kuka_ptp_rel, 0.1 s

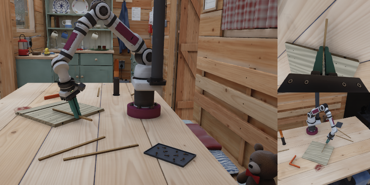R joints -24 45 103 -26 60 58, 317 107 795, -23 -25 -94, 62 70 -34, 5. Camera 188 1221 1149, -13 -97 -22, -99 12 2

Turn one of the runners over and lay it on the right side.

PTP_REL {A1 -0.77, A2 2.85, A3 -4.17, A4 -2.70, A5 6.20, A6 -1.33}
GRIP(0.2)
